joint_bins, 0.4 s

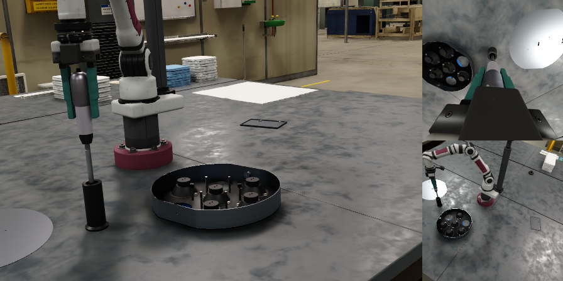R joints 47 27 80 -25 86 -26, 301 -320 245, 0 0 -100, -72 -70 0, 35. Camera 1169 -741 435, -73 63 -27, 66 75 -5

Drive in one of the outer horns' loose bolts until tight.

107 91 178 134 111 101 0
